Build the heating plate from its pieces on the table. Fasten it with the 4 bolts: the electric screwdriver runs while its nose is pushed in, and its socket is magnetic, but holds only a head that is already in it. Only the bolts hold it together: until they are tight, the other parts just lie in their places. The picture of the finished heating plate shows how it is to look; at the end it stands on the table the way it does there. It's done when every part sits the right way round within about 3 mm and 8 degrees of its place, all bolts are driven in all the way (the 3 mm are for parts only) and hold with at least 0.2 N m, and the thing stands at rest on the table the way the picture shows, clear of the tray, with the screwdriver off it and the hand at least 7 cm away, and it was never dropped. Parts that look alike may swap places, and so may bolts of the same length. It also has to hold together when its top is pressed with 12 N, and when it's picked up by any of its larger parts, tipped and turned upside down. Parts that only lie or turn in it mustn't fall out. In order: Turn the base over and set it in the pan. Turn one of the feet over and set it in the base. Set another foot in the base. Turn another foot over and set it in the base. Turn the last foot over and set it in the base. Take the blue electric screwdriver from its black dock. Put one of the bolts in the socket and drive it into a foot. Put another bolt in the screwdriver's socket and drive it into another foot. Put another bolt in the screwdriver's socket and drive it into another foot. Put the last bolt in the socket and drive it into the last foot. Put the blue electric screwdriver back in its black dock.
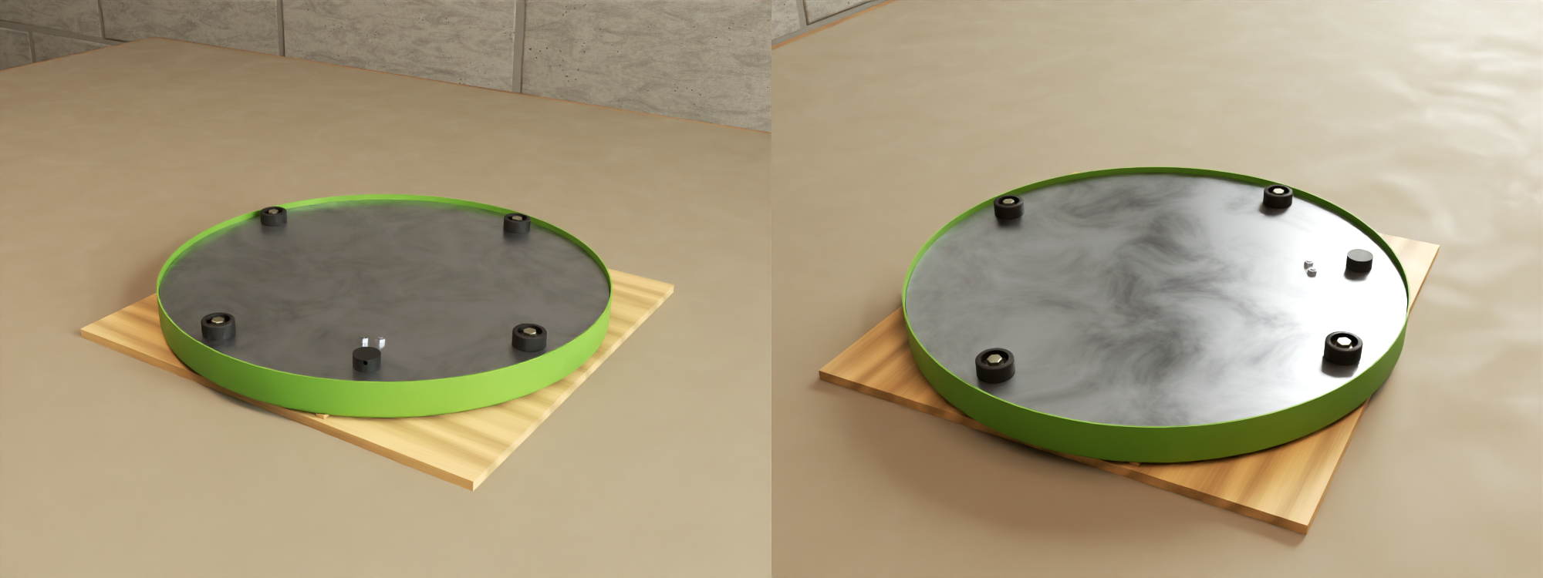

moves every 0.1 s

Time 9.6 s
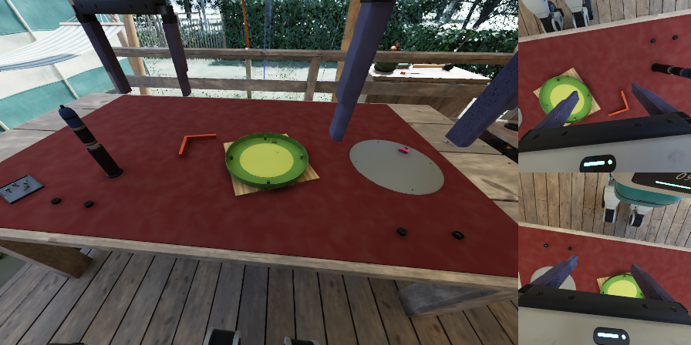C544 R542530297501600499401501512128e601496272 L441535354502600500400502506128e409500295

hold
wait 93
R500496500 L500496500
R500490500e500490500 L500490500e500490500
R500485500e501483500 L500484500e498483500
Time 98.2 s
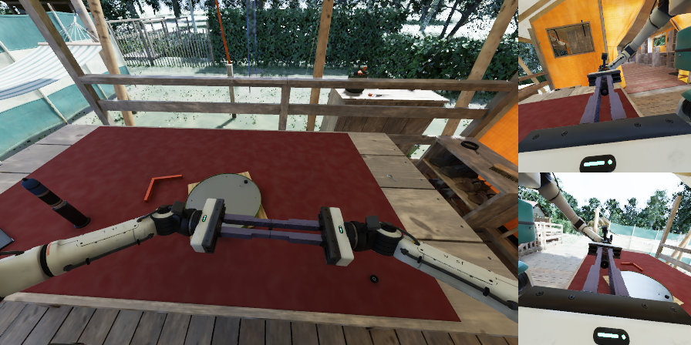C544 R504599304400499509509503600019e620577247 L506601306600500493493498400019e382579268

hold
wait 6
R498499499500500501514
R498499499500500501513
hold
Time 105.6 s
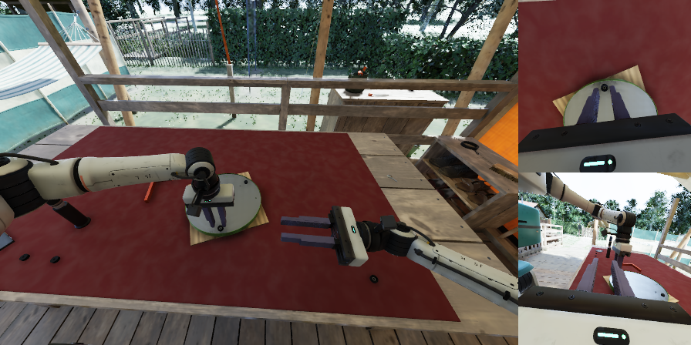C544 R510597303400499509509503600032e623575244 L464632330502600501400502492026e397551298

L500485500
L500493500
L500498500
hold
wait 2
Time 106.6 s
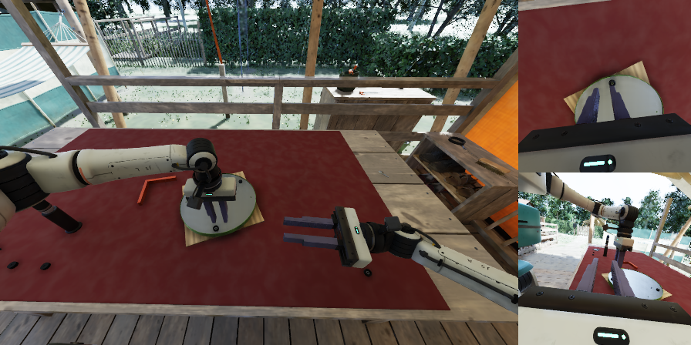C544 R512597303401499510510503599032e625573238 L466628331502600501400502494026e402549301

R519500496500506500500 L524499505500505500500 B488501442
R516499496500505500500 L522500504501505500500 B486501435
R512500496500504500500 L516500503501505500500 B486501432
R509500497 L510500502 B486501432
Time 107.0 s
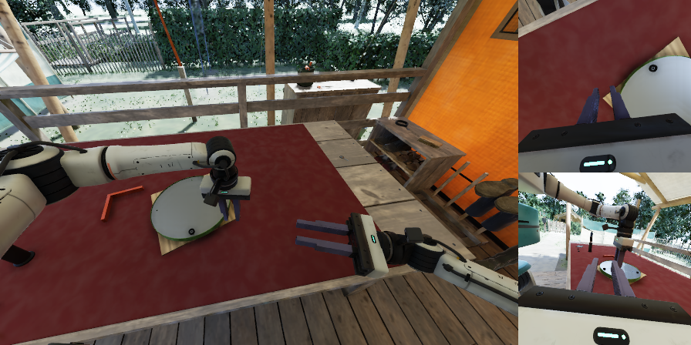C544 R520597301402500519519503598032e628569234 L476628333501600501400501503026e408550304

B487501436
R497500501e500500504 L498500499 B488501444
R492500502500498501500 L491500498500498500500 B490500455
R487500504500496501500 L484500498500496500500 B494500469
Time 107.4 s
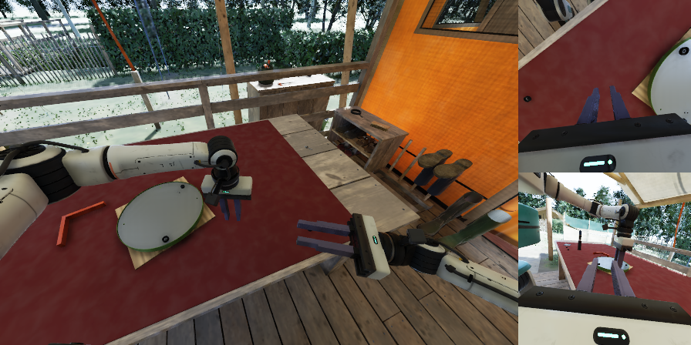C544 R519596301402499518518503598032e628569235 L475627333501600501400501502026e408550304

R483500505500495500500 L479500497500495499500 B497500484
R481500505500494499500 L477501496500494499500 B500500491
R488500502 L484501496 B503500481
R502501499500500500500 L501500500500500500500 B506500463
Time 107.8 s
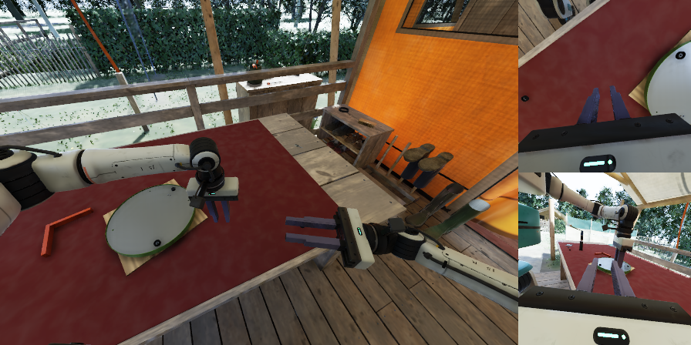C544 R513596303401499511511503599032e625573242 L467627331502600501400502495026e400549300

R514501497500504500500 L517500504499504501500 B507500449
R518500497500506500500 L522500505499506501500 B508499443
R513499497 L516499503500504500500 B508499444
R504499499 L506500501 B507500453
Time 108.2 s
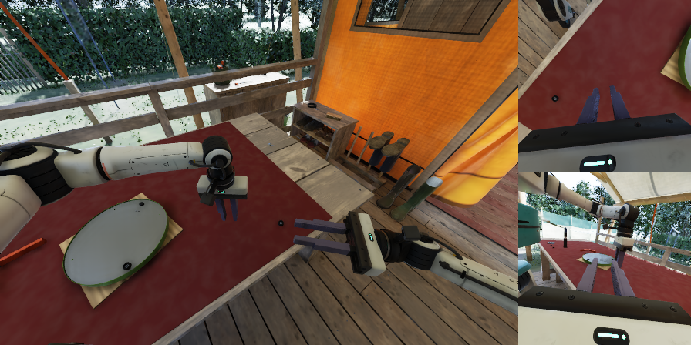C544 R518596302401499517517503598032e627570236 L474627333502600500400502501026e406550303

R494500501500499500500 L493500499501498500500 B504500469
R484500503500496500500 L481500496500496500500 B501500487
R480500504500494500500 L475500494500494500500
R482500504500494500500 L478500494500494499500
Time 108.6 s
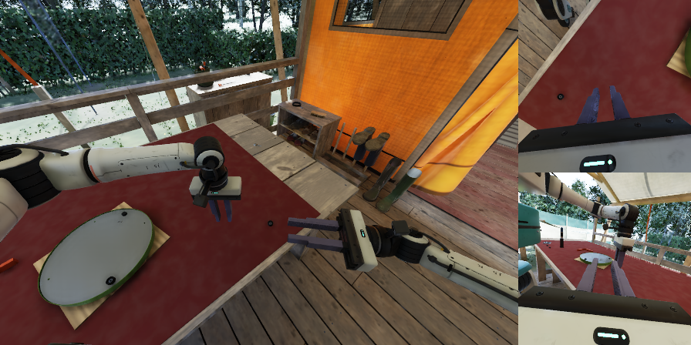C544 R514596302401499513513502599032e625573241 L469627332501600501400501497026e400549300

R489500502500496500500 L486500496
L494500498500499500500
R499500500
hold
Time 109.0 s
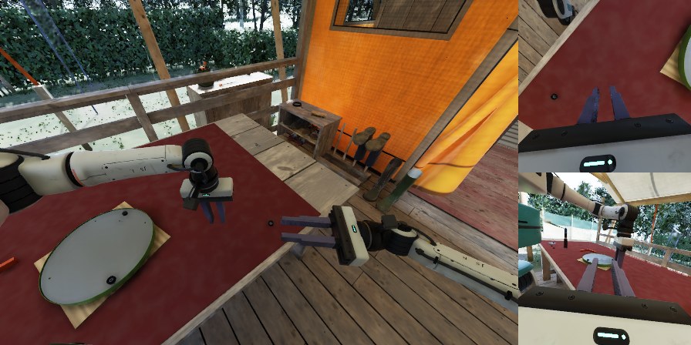C544 R510596303400499508508503600032e623574244 L464627330502600501400502492026e397549298

hold
hold
hold
R500500500
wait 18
L500500500500500500510
R506500499 L508500501500495500500
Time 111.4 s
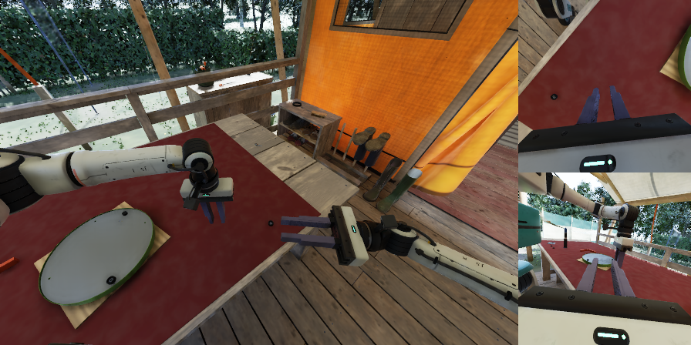C544 R510596303400499508508503600032e623574244 L464627330502600501400502491026e397549298

R515499499 L518499503500489500500
R527498498 L531499505500482500500
R536498496 L543499507500475500500
R541498496 L548498509500471500500
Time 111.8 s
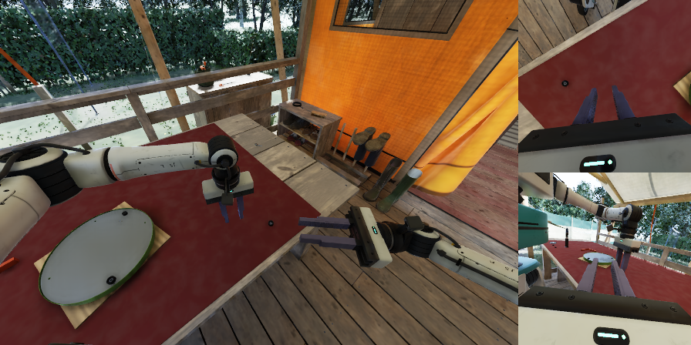C544 R524595302400499509509503600032e627570239 L479627332501600501408502461036e409551304

R543498496 L549498509500469500500
R542497496 L550499509500469500500
R541498496 L550500509501470500500
R535497497 L543509508501474500500
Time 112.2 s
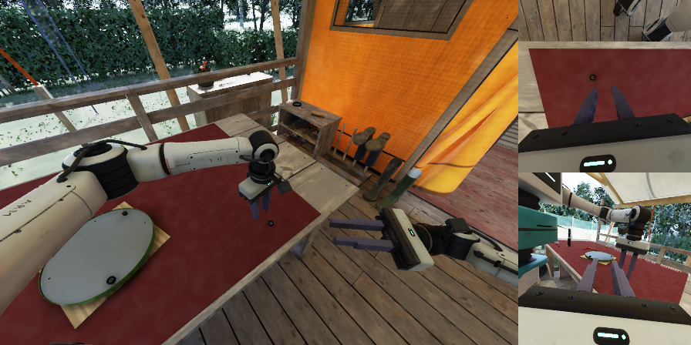C544 R542594300400499509509503600032e631563233 L501627336500600502436501424036e431553309

R525498497 L533522506501480499500
R514499499 L518528503501488499500
L506526502
R500500500 L500517501
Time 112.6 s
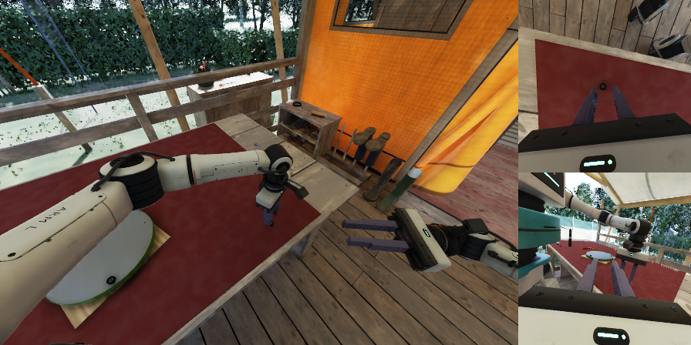C544 R548594300400499509509503600032e632561231 L507638337500600502448501415036e441558308

L499507501
hold
hold
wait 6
L501501500500500500494
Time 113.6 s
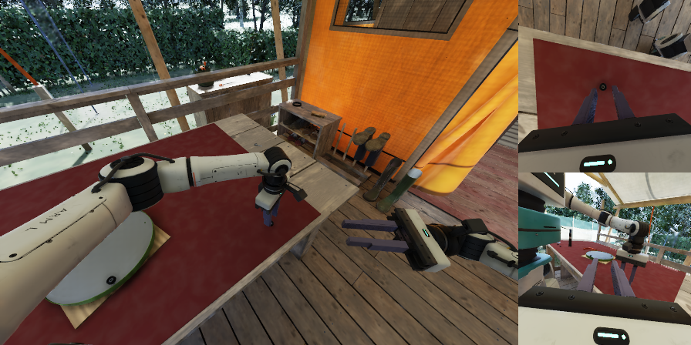C544 R547594300400499508508503600032e632561231 L507639337500600502448502415036e441559308

L501508501
L502515502
L501516502500500500504
L500513501
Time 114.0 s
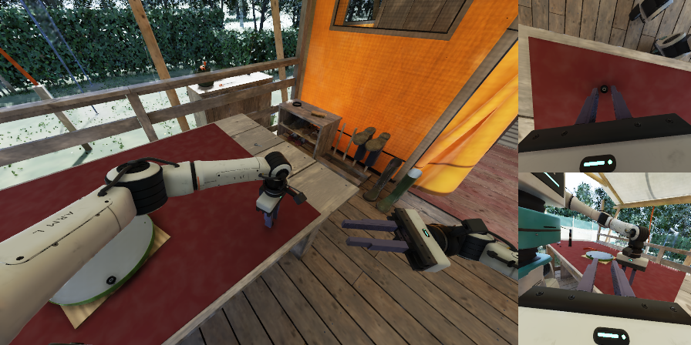C544 R547594300400499508508503600032e632561231 L508644337500600502448502415030e443561307

L500510501
L501507501
hold
L500501500
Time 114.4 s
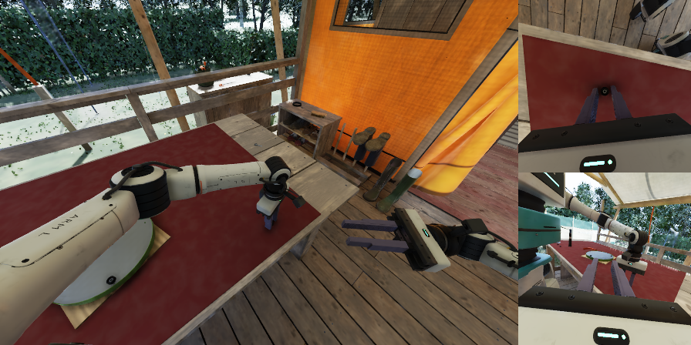C544 R547594300400499508508503600032e632561231 L508647338500600502448502415030e444563307

L500500500500500500484
hold
hold
hold
hold
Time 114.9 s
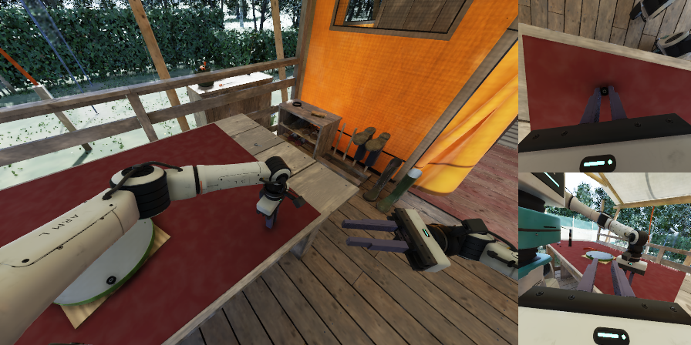C544 R547594300400499508508503600032e632561231 L508647338500600502448502415019e444563307

hold
hold
L500500500500500500494
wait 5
L500496500
L499486500
L493478500
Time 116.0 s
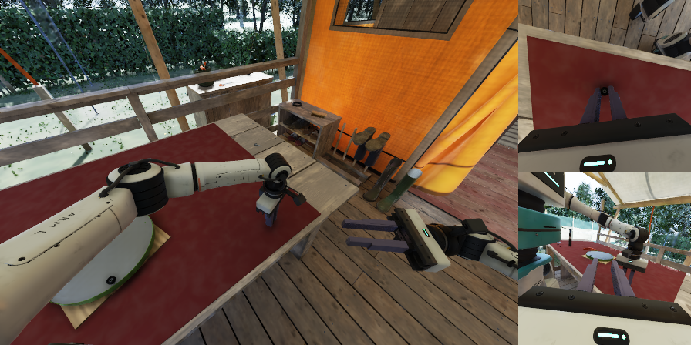C544 R547594300400499508508503600032e631561231 L508643338500600502448502415019e443561307

L478477501
L464482500500501500500
L454489500499502500500
L449494500499503500500
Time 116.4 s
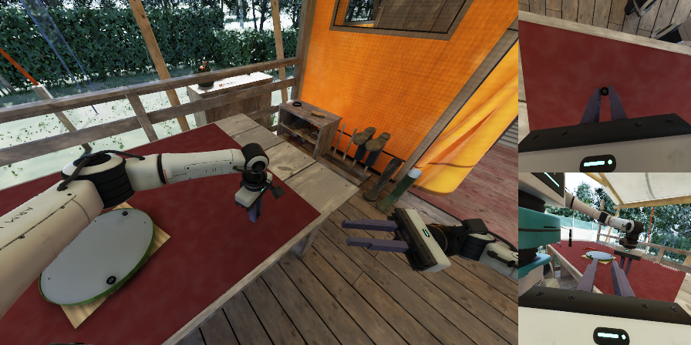C544 R547594300400499508508503600032e632561231 L491636338501600503446503416019e427557308

L448496501
L448497501499502501500
L448497500499502501500
L448497500500502500500
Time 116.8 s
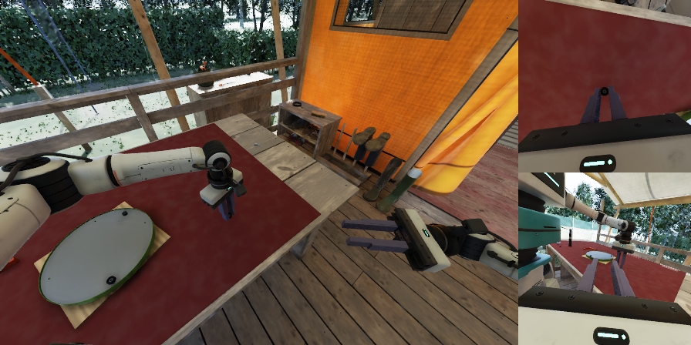C544 R547594300400499508508503600032e631561231 L467634338501600502443502418019e407555302

L448497500500503500500
L448497500
L448496501499502501500
L448496501499502501500
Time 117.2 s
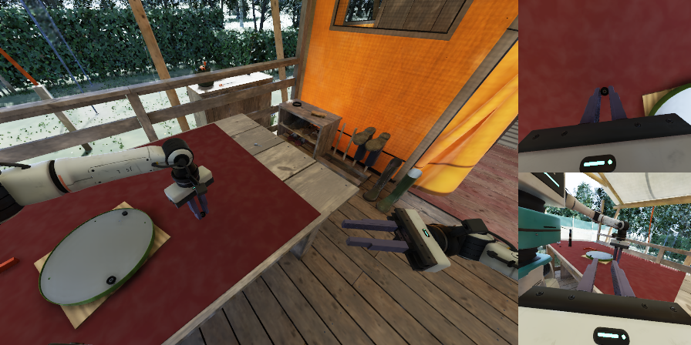C544 R547594300400499508508503600032e632561231 L444633338501600502440502420019e390552293

L448497501500502501500
L449497500500502500500
L449497500500502500500
L448497501500502501500
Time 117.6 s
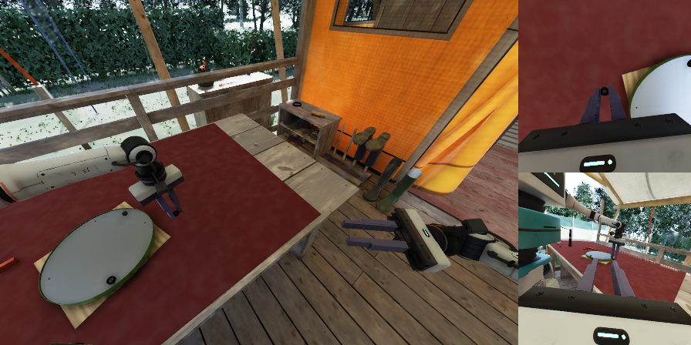C544 R547594300400499508508503600032e632561231 L421631338501600502437502422019e378549282

L448497500500502501500
L449496499500502500500
L449496500500502500500
L448497500500502501500
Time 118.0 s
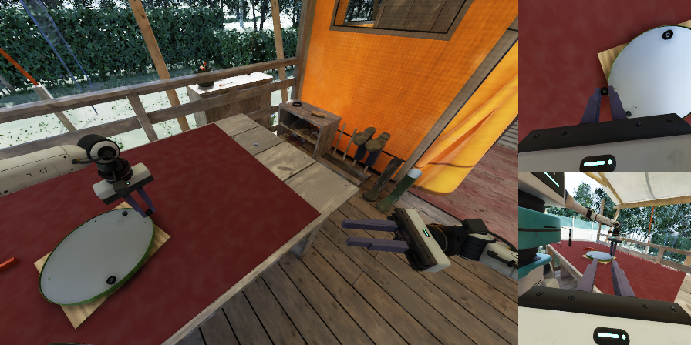C544 R547594300400499508508503600032e632561231 L398630338501600502435502424019e371546272

L448498500500502501500
L448497500500502501500
L447496501500502501500
L448496501500502500500
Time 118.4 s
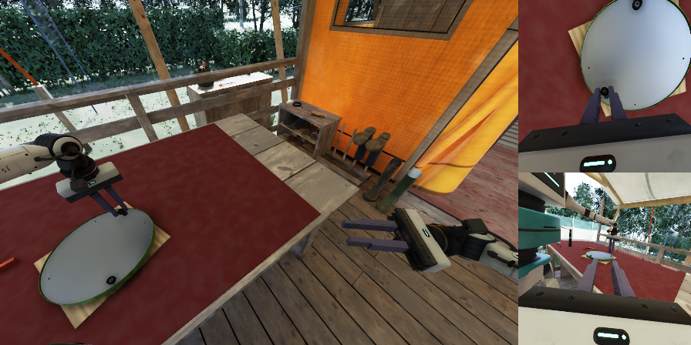C544 R547594300400499508508503600032e632561231 L375628338501600502432502426019e368545266

L448496501500503500500e498495497
Re501497502 L448496500
L448496500500502501500
L455503500500502501500
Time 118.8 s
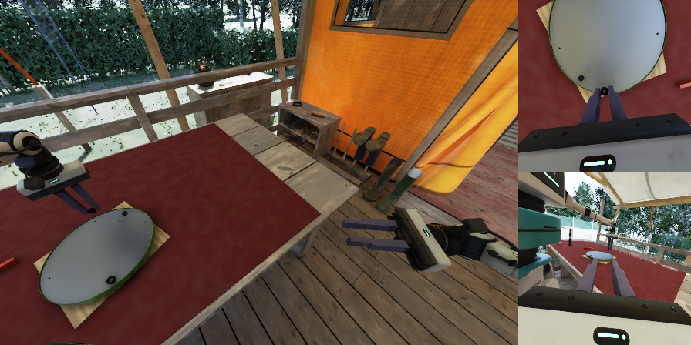C544 R547594300400499508508503600032e632560232 L352627338502600501430502429019e368543266

L471517501
L485526501
L495524501500501501500
L499516500
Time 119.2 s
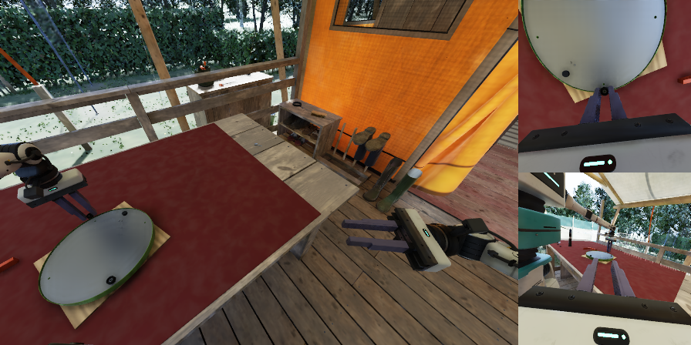C544 R547594300400499508508503600032e632560232 L346635339501600501429502429019e371547270

L500507500
hold
hold
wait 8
L501501499
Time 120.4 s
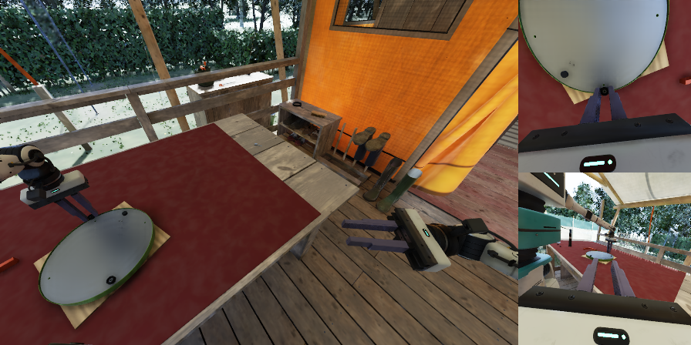C544 R547594300400499508508503600032e632560232 L346637339501600501429501430019e371548271

L504504496
L506507494
L505507495
L502506498500500500515
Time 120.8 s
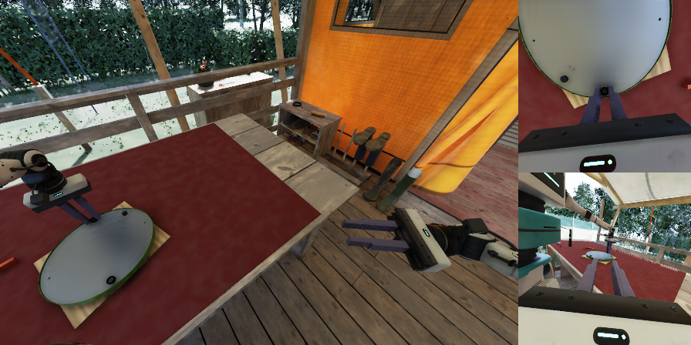C544 R547594300400499508508503600032e632560232 L348639337501600501429501430019e370548269

L501503500500500500507
hold
hold
L500501500
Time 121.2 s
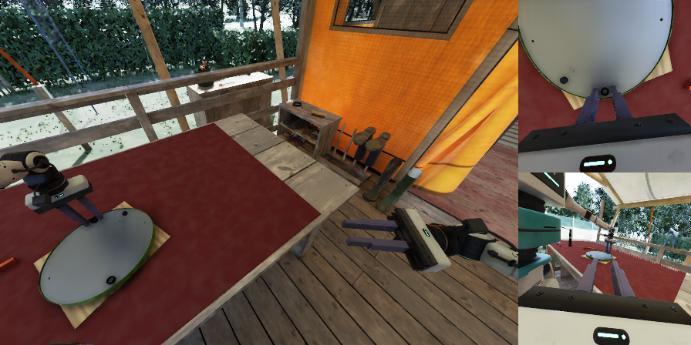C544 R547594300400499508508503600032e632560232 L348640337501600501429501430026e370548269

hold
hold
hold
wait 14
L500495500
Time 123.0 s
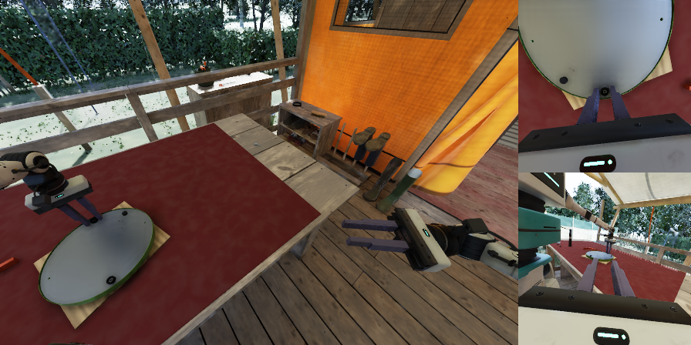C544 R547594300400499508508503600032e632560232 L348640337501600501429501430026e370548269

L500487500
L500476500
L500468499
L500463499
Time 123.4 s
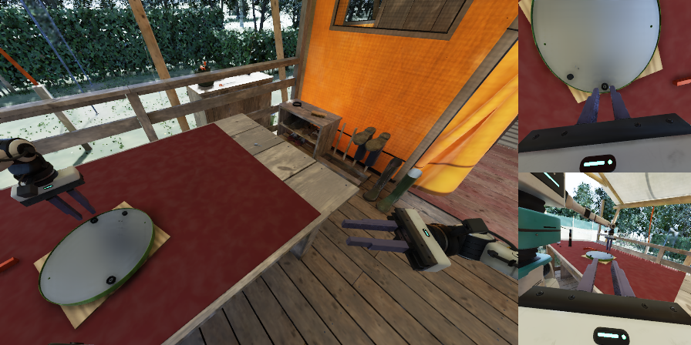C544 R547594300400499508508503600032e632560232 L348628337500600501429501430026e368545266

L500462500
L500467501
L500476500
L500486500
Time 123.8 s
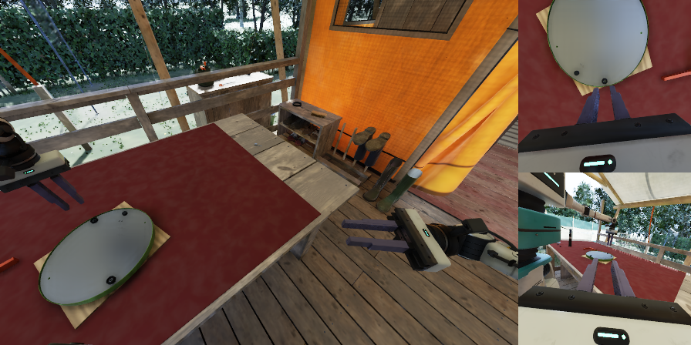C544 R547594300400499508508503600032e632560232 L348615337501600502429501429026e367541264

L500495500
L500499500
L500500500
hold
B501500497
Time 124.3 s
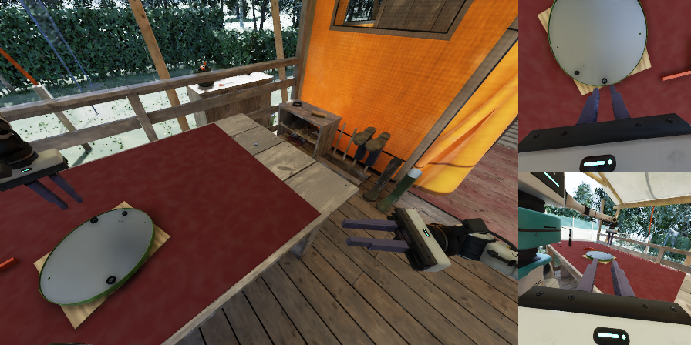C544 R547594300400499508508503600032e632560232 L348615337501600501429501430026e367541264

R503500498500501500500 L505500506500501500500 B504500486
R510500494500503500500 L514500516500503500500 B509500470
R517501491500505500500 L524500527500505500500 B514499454
R518501489500506500500 L528500531500506500500 B517499443
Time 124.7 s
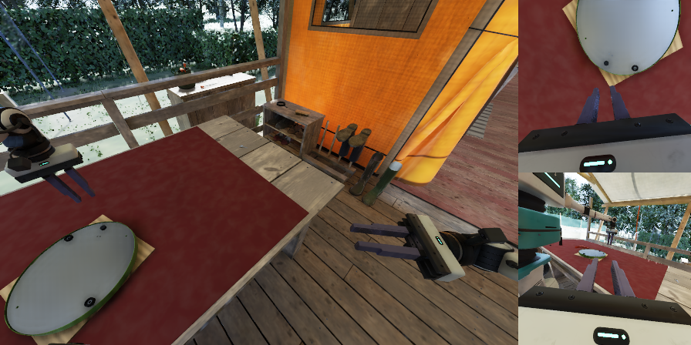C544 R552594297401499514514503599032e633556230 L355615345501600501425502434026e368542266

R516501490500506500500 L525500527500506500500 B518499437
R510500492 L516500518500504501500 B518499439
R503499497 L505500506 B516499446
R496500503500499501500 L494500494500499500500 B512500458
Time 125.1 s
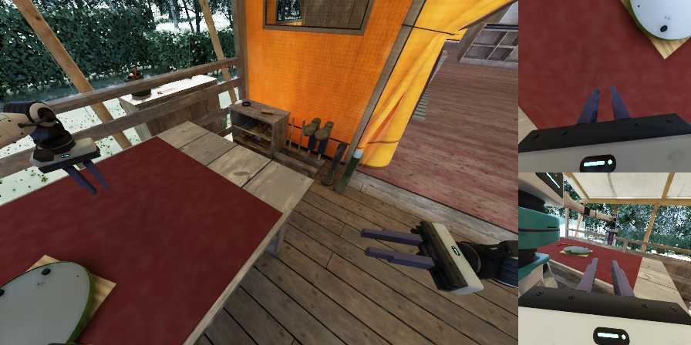C544 R555594294402499518518503598032e634551225 L361615351501600501422501437026e373542274

R489500507500496500500 L483500482501496500500 B507500474
R483499510500494500500 L474500472501494500500 B501500490
R484499510500494500500 L474500472501494499500 B494500492
R492500505 L487500485 B484500480
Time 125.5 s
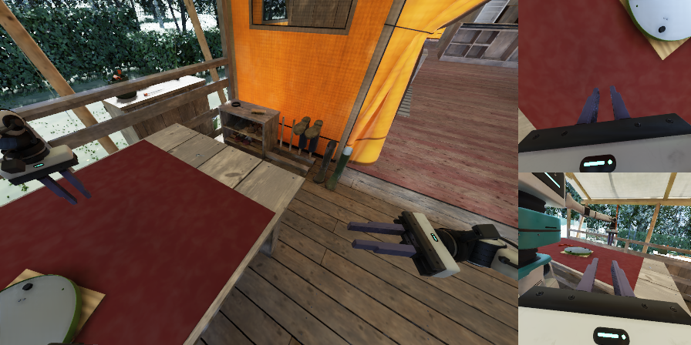C544 R550594298401499510510503599032e633558231 L351615340501600502428502431026e369542267

R504500497500502500500 L506499504500501500500 B474501465
R513500491500505500500 L520498518499504501500 B465501454
R516499489500505500500 L523499522500505500500 B458502444
R515499490500504500500 L522500521500505500500 B453503436
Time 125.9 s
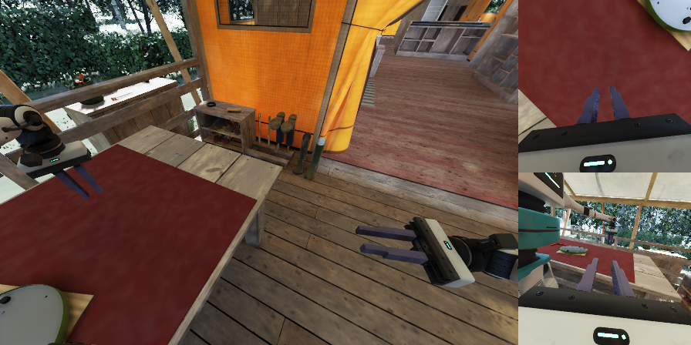C544 R554594296401499516516503599032e634554225 L357615347501600501424502435026e372542273

R512500491501504500500 L519499518500504500500e511497517 B449503431
R509500493501503500500 L516499515500503501500 B446503428
R506500494500502500500 L511499510501502501500 B445504427
L505500504501501500500 B447504429
